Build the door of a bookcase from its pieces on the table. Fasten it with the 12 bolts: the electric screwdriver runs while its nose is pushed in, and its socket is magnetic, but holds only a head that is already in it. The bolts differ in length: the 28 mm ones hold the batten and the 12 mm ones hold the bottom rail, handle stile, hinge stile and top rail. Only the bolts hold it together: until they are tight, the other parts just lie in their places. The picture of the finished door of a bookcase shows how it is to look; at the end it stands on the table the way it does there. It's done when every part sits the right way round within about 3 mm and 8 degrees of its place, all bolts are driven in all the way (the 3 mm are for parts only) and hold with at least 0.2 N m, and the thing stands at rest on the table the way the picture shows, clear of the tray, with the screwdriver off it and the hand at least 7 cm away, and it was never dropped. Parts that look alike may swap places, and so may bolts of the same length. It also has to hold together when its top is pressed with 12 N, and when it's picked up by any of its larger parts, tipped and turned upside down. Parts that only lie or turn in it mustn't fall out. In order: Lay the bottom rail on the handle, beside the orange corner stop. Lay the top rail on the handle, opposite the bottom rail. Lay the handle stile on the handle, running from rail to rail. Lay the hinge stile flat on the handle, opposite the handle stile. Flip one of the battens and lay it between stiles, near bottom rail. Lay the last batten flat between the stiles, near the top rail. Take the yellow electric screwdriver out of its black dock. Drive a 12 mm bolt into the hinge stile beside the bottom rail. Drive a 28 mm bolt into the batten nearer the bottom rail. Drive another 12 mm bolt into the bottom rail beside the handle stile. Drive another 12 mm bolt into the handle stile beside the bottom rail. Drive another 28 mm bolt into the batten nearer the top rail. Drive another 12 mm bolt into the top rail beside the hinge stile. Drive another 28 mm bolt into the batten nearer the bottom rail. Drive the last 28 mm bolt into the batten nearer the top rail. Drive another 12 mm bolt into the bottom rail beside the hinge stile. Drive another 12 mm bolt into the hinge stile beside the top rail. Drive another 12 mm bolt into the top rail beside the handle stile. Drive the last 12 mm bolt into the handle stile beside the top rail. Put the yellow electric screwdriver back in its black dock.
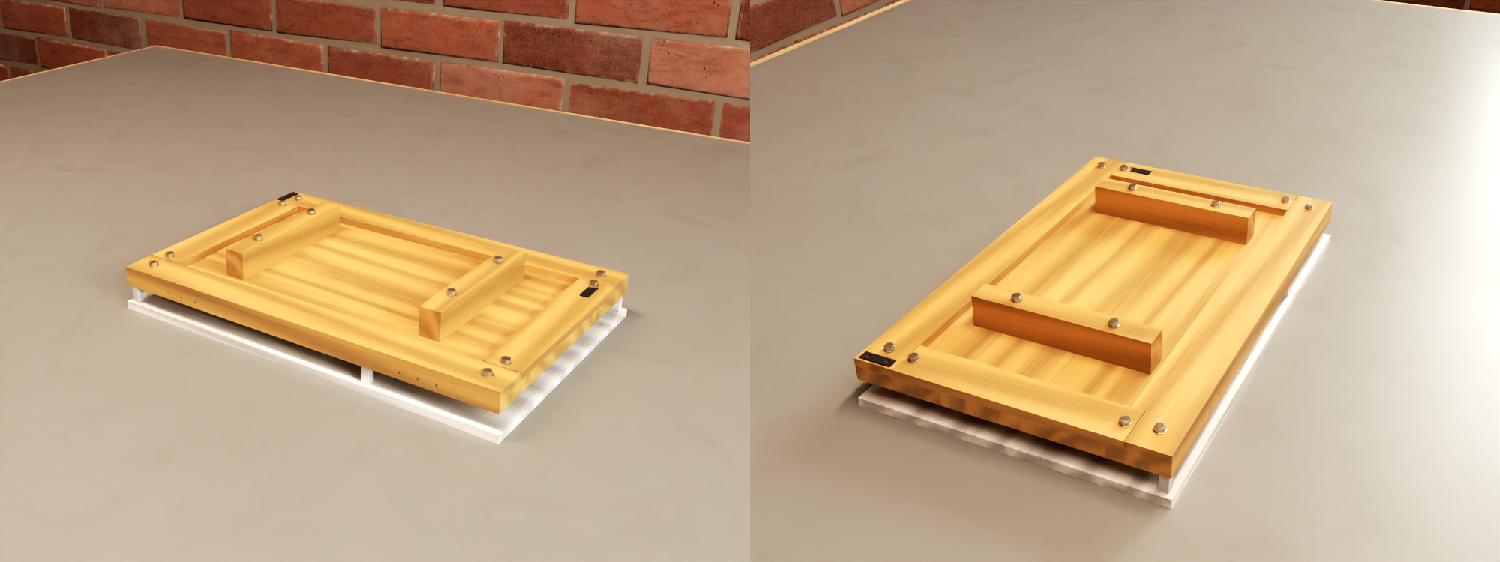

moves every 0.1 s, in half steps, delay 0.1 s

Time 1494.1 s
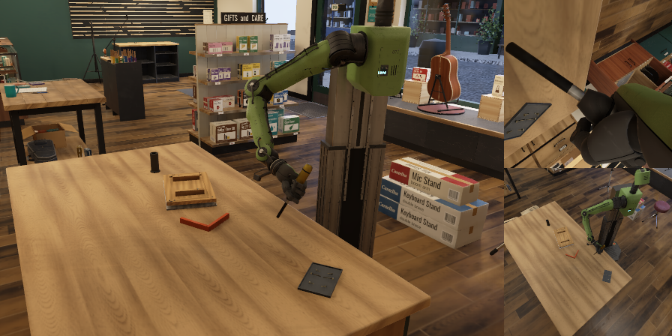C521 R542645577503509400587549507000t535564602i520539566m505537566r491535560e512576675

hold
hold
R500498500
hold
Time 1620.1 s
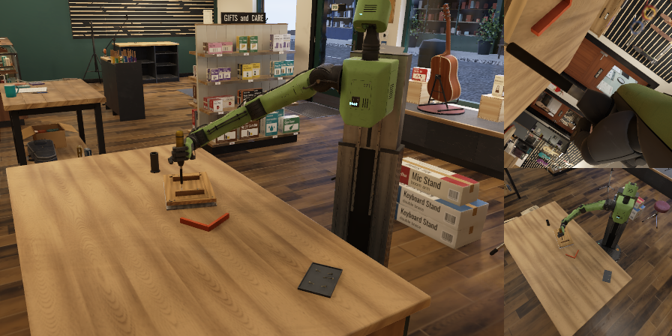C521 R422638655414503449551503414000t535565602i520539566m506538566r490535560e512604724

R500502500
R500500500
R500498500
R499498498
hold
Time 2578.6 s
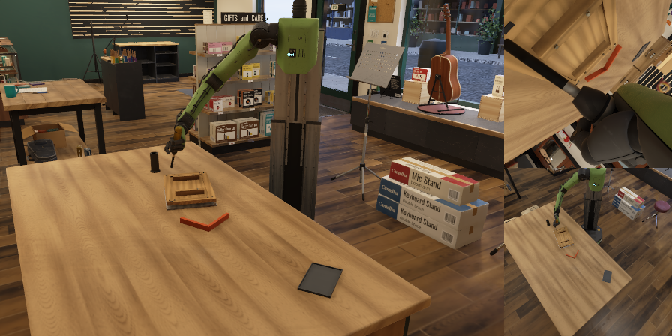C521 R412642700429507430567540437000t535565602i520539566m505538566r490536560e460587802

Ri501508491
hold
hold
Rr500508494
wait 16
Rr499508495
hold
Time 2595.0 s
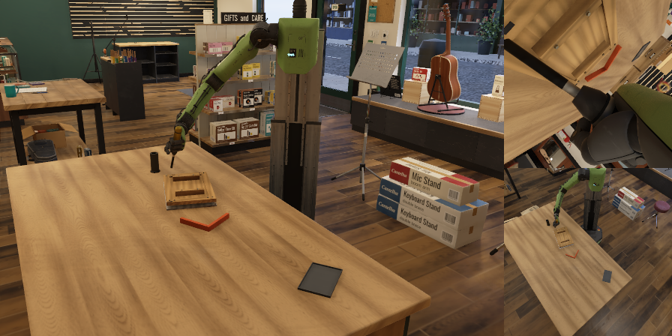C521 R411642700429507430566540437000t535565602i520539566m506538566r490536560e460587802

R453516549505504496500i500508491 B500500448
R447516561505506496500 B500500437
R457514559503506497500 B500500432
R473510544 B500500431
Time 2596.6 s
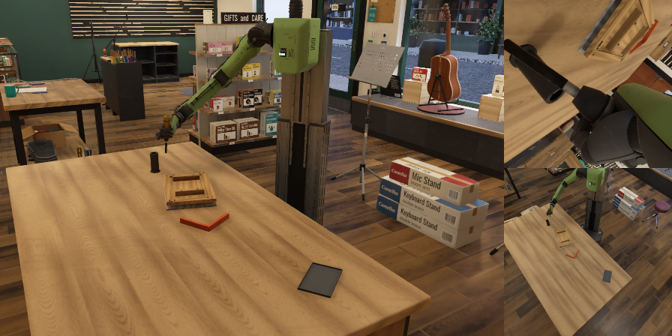C521 R390642757409507458541540418000t535565602i520539566m505538566r490536559e470587836

hold
hold
hold
R500498500
R495484493497498499500
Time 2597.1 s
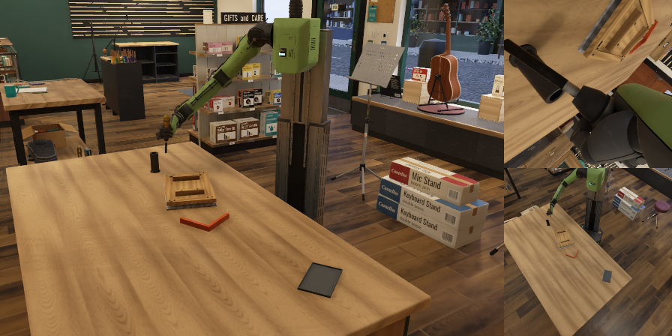C521 R390642757410507458541540418000t535565602i520539566m505538566r490536559e470587836

R488466486493496499500i501508491
R478444479486492497500
R470430475481492495500
R464432470475496493500
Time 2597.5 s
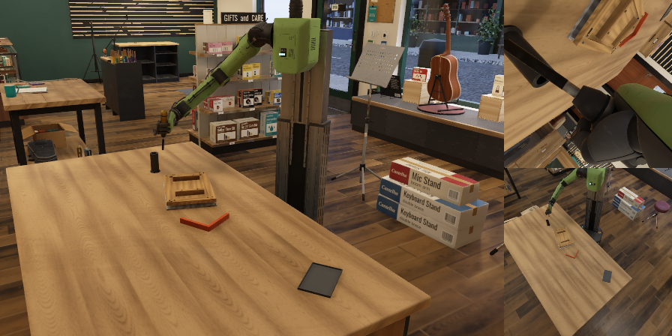C521 R387634753411505454544534417000t535565602i520539566m505538566r490536559e467585836

R460446467472502490500
R462472466471508488500
R466496469474514489500
R477516475483514490500
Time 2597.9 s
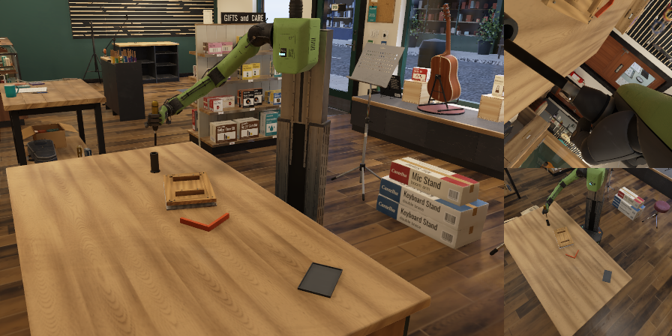C521 R379626747410502456544514411000t535565602i520539566m505538566r490536559e463585830

R489524483489512489500
R497522493494508492500r500508495
hold
hold
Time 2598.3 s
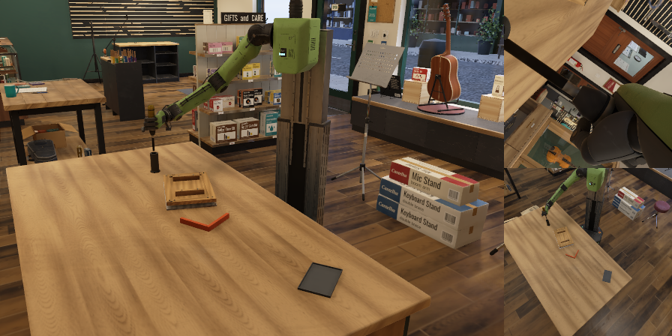C521 R376630744407504463537504407000t535565602i520539566m505538566r491536560e464591821

hold
Rm501508494
hold
Rr499508494
hold
hold
Rm499508495
hold
hold
hold
hold
Ri501508492
hold
hold
hold
Rm500508494
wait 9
Rr499508495
hold
hold
Ri500508491
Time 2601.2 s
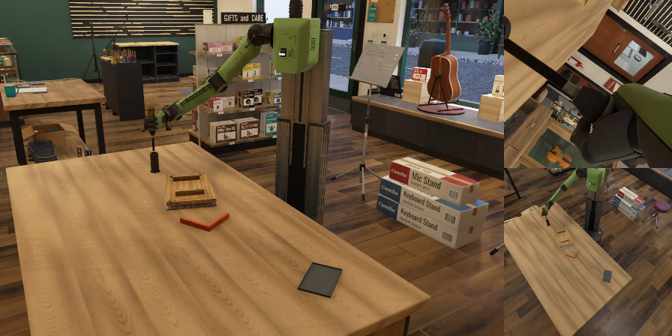C521 R376630744407504463537504407000t535565602i520539566m505538566r490536560e465591821

hold
hold
Rr499508494
hold
hold
hold
hold
Ri501508491
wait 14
Rm500508495
Rr500508493
hold
Ri501508492
hold
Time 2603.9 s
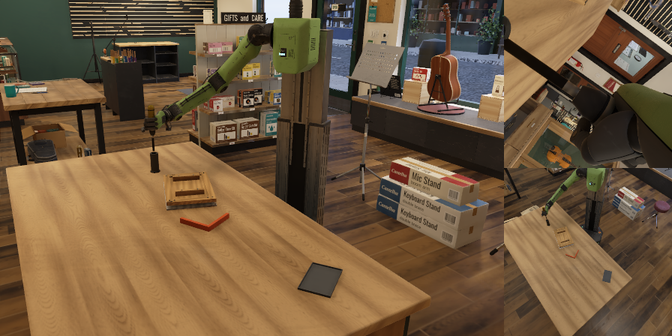C521 R376630744407504463537504407000t535565602i520539566m506538566r491536559e465591821

hold
Rr499508494
hold
hold
hold
hold
hold
hold
Rm500508494
Ri501508491
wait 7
Rm499508495r499508495
hold
hold
hold
hold
hold
Rm500508494
hold
hold
Rr499508494
hold
hold
hold
hold
hold
Rm501508494
hold
Rr500508494
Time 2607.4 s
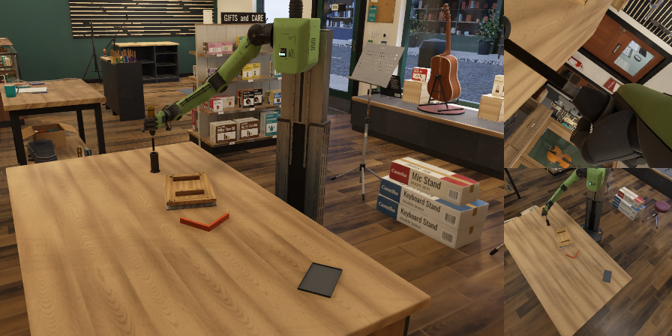C521 R376630744407504463537504407000t535565602i520539566m506538566r490536560e465591821

hold
Ri500508492
hold
Rm499508495
hold
hold
hold
hold
Rr499508494
hold
Ri501508491
Rm500508494
hold
hold
hold
hold
hold
hold
hold
hold
hold
hold
hold
hold
hold
hold
hold
hold
Rr499508494
hold
hold
hold
hold
hold
Ri501508492
hold
hold
hold
hold
hold
hold
hold
hold
hold
hold
hold
hold
hold
hold
Rm501508495
hold
hold
Ri501508491
hold
Rm499508494
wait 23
Rm500508495
hold
Ri500508491
hold
hold
hold
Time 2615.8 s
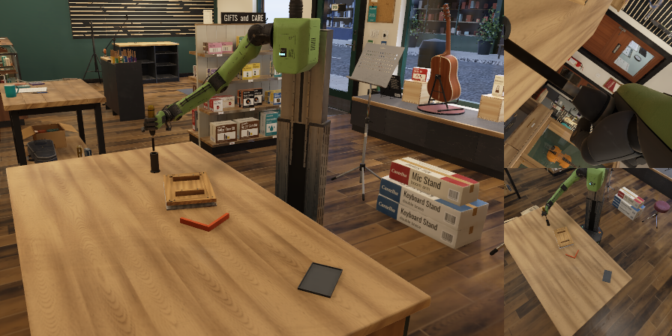C521 R376630744407504463537504407000t535565602i520539566m505538566r490536559e465591821

R501506502
R500514504499502498500
R502514504
R503506501
hold
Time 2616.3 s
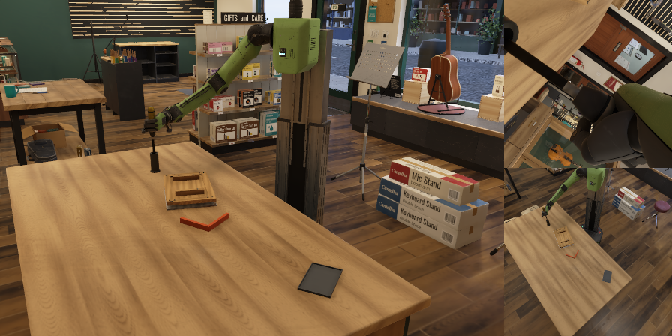C521 R376632745407504464536504407000t535565602i520539566m505538566r490536559e465592819

hold
Rm500508494
R500498500r500508494
Ri501508492
R500502500
R502504499
R503508501
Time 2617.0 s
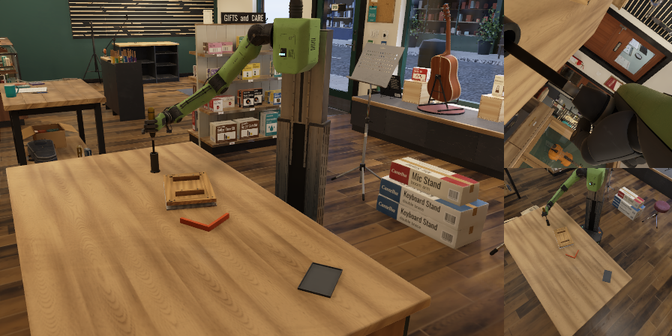C521 R376633745407504464536504407000t535565602i520539566m506538566r491536559e465593819

R503508501
R503514501e501514497
R500516500
R500518500
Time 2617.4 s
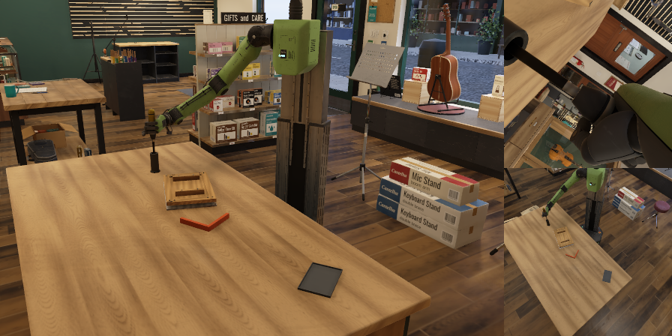C521 R376635745407504464536504407000t535565602i520539566m506538566r491536559e465595819

R500518500e499518498
R502520499e502520499
R502524499i501508491r499508494e500526500
R500522500
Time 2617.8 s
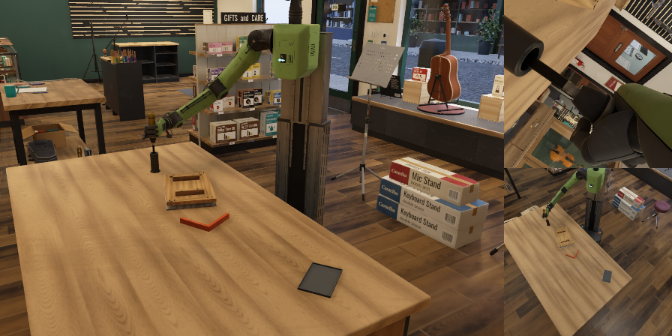C521 R376640745407504464536504407000t535565602i520539566m506538566r491536559e465600819

R500524500
R500524500
R503524501
R503522501e503520497
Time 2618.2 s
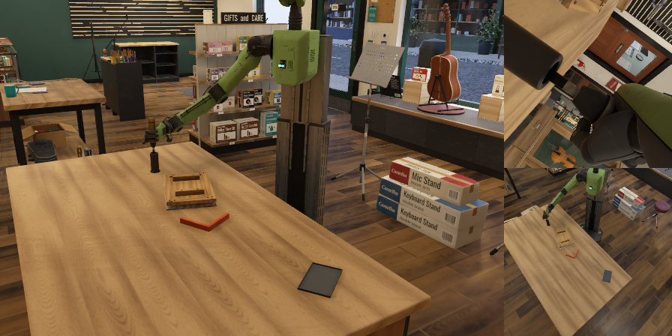C521 R376645745407504464536504407000t535565602i520539566m506538566r490536559e465606820

R504522498
R502522499
R500520500e501518497
R501516502
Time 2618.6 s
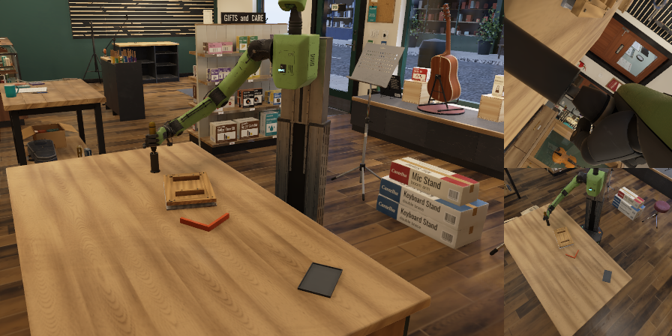C521 R376651744407504464536504407000t535565602i520539566m506538566r490536559e465611819

R503516501
R500512500
R502510499
R501510502r499508495
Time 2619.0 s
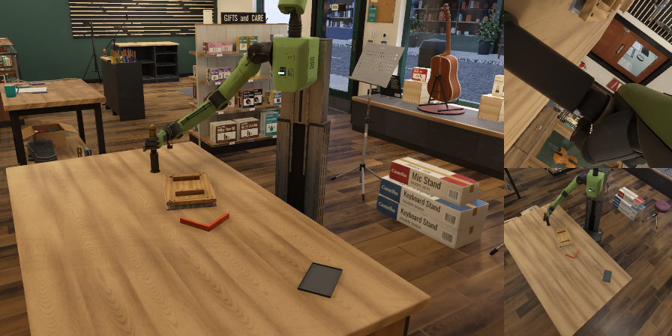C521 R376654744407504464536504407000t535565602i520539566m506538566r490536559e465614819

hold
R501506502
R501506502502500499500
hold
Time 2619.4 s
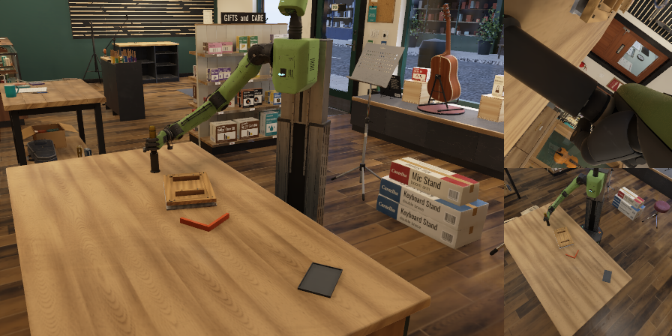C521 R376655744407504464536503407000t535565602i520539566m506538566r490536560e465615819

Rr499508494
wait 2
R501506502501500502500i500502498m500501499r500501500
Rt499498503i500499504m500501501
Rt497486513i500498527m500499512r500498505
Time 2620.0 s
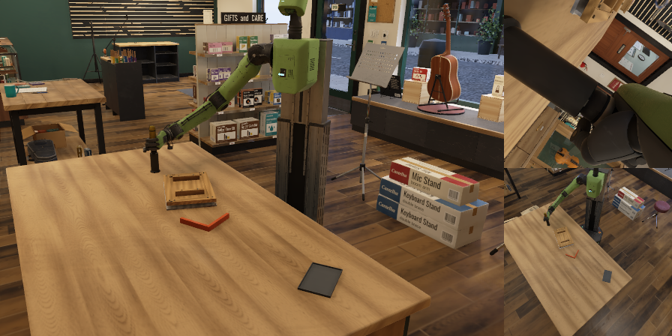C521 R376655744407505464536504407000t535565602i520539566m505538566r490535560e465615820

Rt496457523i501520552m499519544r499505534
Rt483435517i504558553m499546555r497533556
Rt487450509i502563531m499565541r495569551
Rt487464498i499540505m499550515r498565525
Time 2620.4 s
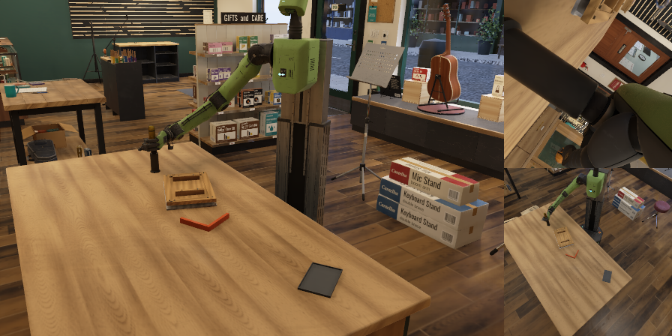C521 R376655744407505465536504407017t530524625i521559621m505553611r489539597e465615820

Rt493484497i498516498m500520502
Rt495491497i499508498m500510499r501514498
Ri500506498
hold
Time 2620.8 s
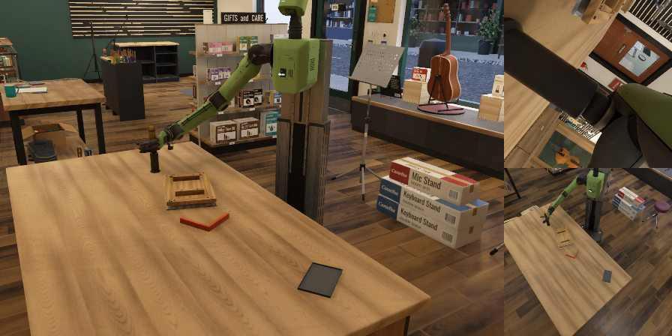C521 R376655744407505464536504407096t516489624i521603625m504601626r487604622e465615820

R502500506502498499500
R510494513507496495500i500501500
R521488519515496489500
R539482521520494485500
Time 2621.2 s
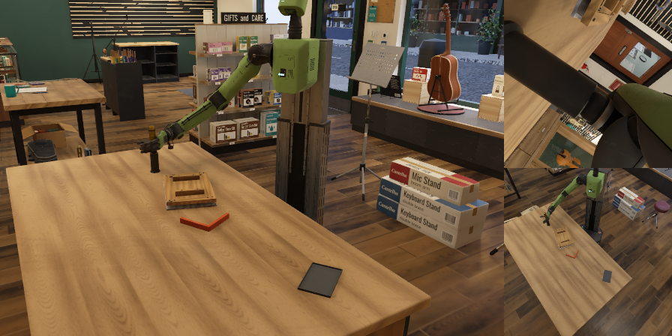C521 R377655745407507464537505407096t515488623i521606624m504606625r487607622e465614822

R551480520525496481500
R557480518528498480500
R559480517532500483500
R559482517533502484500
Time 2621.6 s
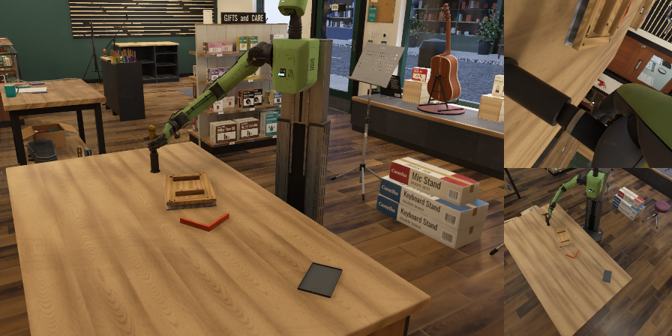C521 R386652750410525465540517410096t515488623i521606624m504606625r487607622e462602837

R556484516530504488500
R553488513524506490500
R540492507517504493500
R519496505
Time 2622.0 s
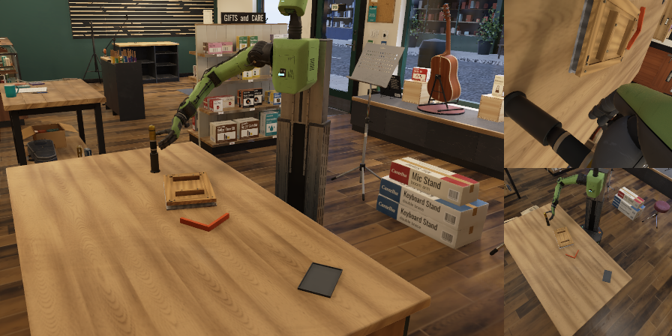C521 R398649753412539474540532414096t515488623i521606624m504606625r487607622e456587844

hold
R500500500
hold
hold
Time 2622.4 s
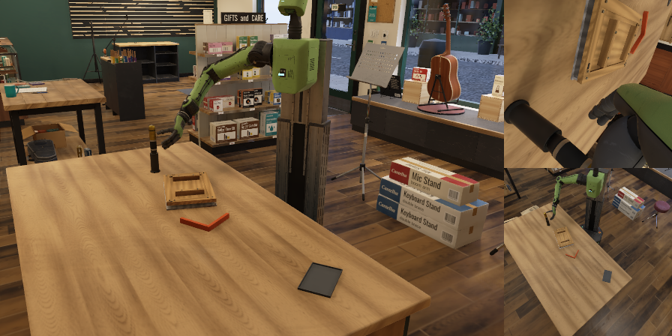C521 R400649754412542476540534415096t515488623i521606624m504606625r487607622e455584844

hold
hold
hold
hold
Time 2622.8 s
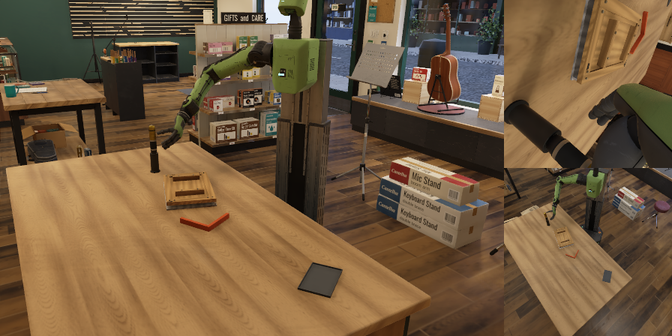C521 R400649754412542476540534415096t515488623i521606624m504606625r487607622e455584844

hold
hold
hold
hold
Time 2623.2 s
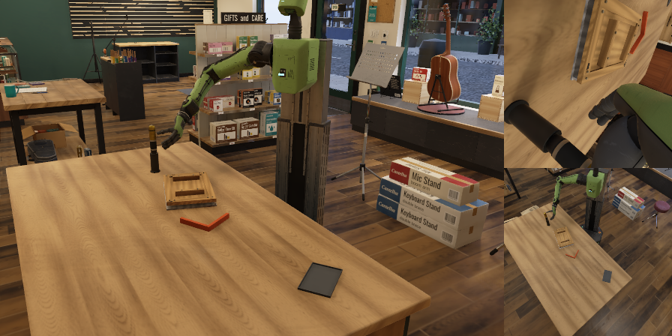C521 R400649754412542476540534415096t515488623i521606624m504606625r487607622e455584844

done
